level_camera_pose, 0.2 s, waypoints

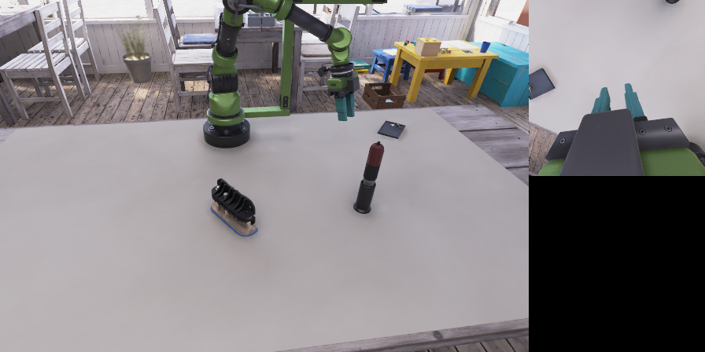R 262 452 936, 21 96 -18, -72 3 -70, 29. Camera 604, 1 60 80, 100 -1 0
R565613484521596482428503430029

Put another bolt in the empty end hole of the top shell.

R593619507544589488467503406029
